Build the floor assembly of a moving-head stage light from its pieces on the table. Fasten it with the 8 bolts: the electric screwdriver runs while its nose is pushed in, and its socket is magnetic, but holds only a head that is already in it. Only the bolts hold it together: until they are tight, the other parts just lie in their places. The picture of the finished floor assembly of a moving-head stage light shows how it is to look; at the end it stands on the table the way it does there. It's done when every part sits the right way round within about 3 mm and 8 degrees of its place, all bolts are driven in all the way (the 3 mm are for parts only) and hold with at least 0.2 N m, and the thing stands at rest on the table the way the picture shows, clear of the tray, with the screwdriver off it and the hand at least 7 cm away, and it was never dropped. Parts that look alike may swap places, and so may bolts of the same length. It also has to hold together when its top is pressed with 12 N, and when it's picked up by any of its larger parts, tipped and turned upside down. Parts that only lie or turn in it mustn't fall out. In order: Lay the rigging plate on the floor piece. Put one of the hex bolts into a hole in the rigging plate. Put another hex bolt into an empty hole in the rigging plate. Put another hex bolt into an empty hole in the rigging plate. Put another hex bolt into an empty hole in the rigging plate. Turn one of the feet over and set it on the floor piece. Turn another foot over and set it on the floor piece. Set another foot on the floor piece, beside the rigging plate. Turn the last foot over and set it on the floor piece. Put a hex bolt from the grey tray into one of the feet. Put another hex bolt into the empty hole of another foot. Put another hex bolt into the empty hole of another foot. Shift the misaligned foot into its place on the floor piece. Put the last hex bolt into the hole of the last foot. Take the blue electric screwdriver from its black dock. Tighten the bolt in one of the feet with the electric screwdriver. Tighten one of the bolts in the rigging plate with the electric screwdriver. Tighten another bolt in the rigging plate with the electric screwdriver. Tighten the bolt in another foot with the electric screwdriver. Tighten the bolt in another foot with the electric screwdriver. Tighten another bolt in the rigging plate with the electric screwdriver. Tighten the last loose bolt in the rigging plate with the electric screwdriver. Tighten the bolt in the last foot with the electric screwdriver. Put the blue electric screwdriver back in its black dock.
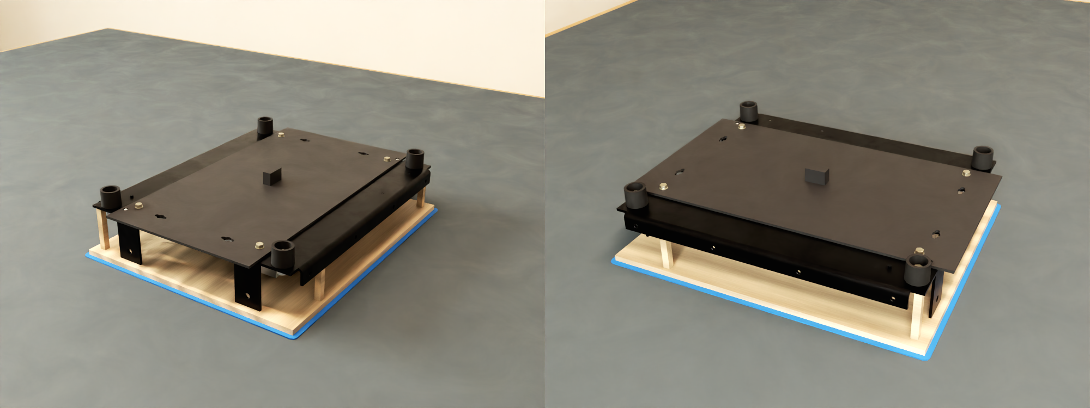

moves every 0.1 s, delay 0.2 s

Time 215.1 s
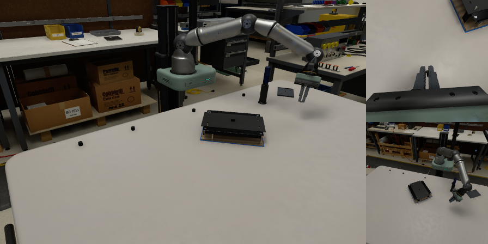C527 R641620532470584455412493547006e585540600

R469498459489508505500
R468498461490508505500
R466498462490508506500
R462496463490508506500
